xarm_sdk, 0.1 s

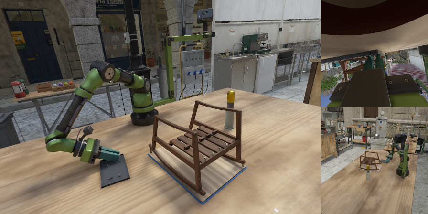R 284 -249 21, 21 84 -50, -97 24 0, 11. Camera 871 -317 416, -84 41 -35, 47 88 -9
arm.set_servo_cartesian([284.0, -248.8, 21.1, -179.9, 60.0, -103.9])
arm.set_gripper_position(99)

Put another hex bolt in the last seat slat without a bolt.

arm.set_servo_cartesian([283.7, -248.7, 20.1, -179.9, 59.9, -103.9])
arm.set_gripper_position(1)
